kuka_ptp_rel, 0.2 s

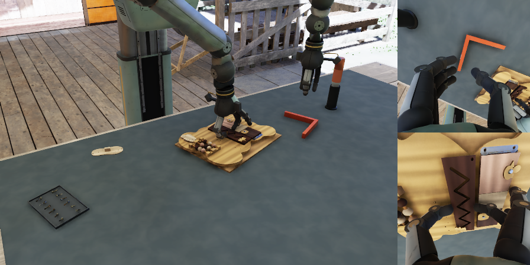R joints 96 -3 -130 91 -43 2 77, 469 61 27, 4 12 -99, -30 95 11, 35, tips 0 -28 129, 23 88 140, 0 25 131, -23 89 139. L joints 90 63 -99 101 -81 -2 -108, 494 384 134, 0 0 -100, 56 -83 0, 28, tips 0 24 145, 23 -22 147, 0 -22 147, -23 -22 146. Torso joints 745. Base. Camera 1340 -570 644, -75 44 -50, 51 86 0

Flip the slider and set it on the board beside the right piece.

R: PTP_REL {A1 -0.35, A2 0.54, A3 0.89, A4 0.06, A5 -0.93, A6 -0.30, A7 -0.53}
R: GRIP(20.4)
L: PTP_REL {A1 0.37, A2 0.01, A3 0.15, A4 0.10, A5 -0.46, A6 0.25, A7 0.10}
L: GRIP(28.1)
SET_torso({t1 -3.7})
